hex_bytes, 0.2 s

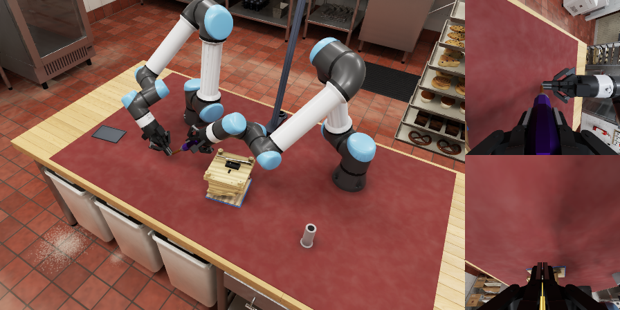R -276 1049 1105, 52 80 -31, 52 -1 86, 1. L -149 935 1029, -62 69 37, -59 -72 36, 30. Camera 1143, 1 70 72, 100 -2 0

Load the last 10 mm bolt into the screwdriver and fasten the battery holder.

7E180280A800800800FFF800800800800800800C31
